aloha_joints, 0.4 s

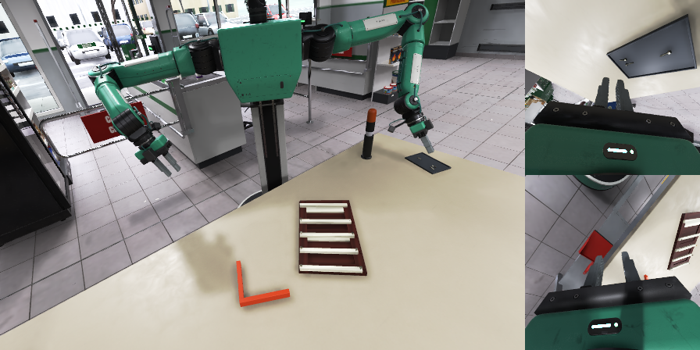R joints 77 77 -92 112 -77 64 -152, 483 -356 191, 1 41 -91, 0 91 41, 33. L joints 56 103 -106 118 11 -38 -50, 348 642 89, 49 37 -79, -81 54 -25, 13. Torso joints 689. Base. Camera 1260 6 643, -84 -5 -55, 1 99 -11
[0.974, 1.804, -1.847, 2.068, 0.184, -0.672, -0.871, 0.12, 1.352, 1.348, -1.614, 1.952, -1.336, 1.120, -2.645, 0.30, 0.689, 0.000, 0.000, 0.000]

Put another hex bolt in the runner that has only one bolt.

[0.927, 1.895, -1.960, 2.087, -0.106, -0.570, -0.936, 0.12, 1.354, 1.348, -1.613, 1.953, -1.335, 1.123, -2.643, 0.30, 0.686, 0.000, 0.000, 0.000]
